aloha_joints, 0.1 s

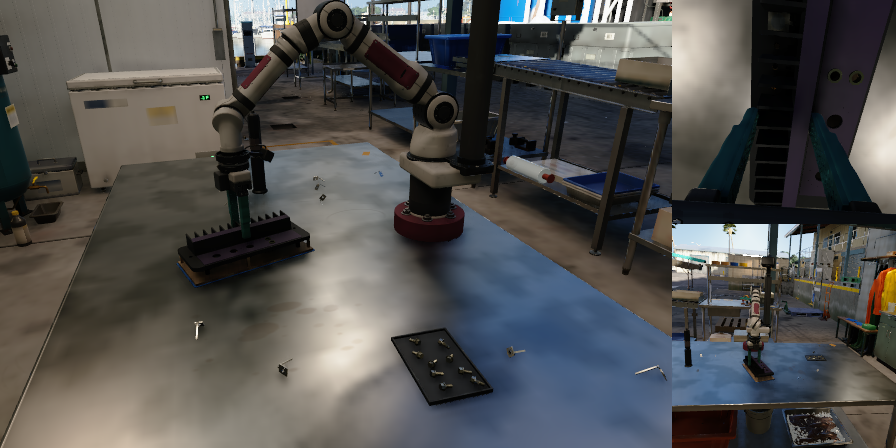R joints 1 45 89 -14 53 -33, 456 -9 62, 0 0 -100, -30 95 0, 48. Camera 518 965 480, -25 -88 -40, -96 29 -2
[0.021, 0.791, 1.555, -0.238, 0.921, -0.571, 0.60]

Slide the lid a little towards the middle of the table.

[0.021, 0.794, 1.555, -0.237, 0.918, -0.570, 0.80]
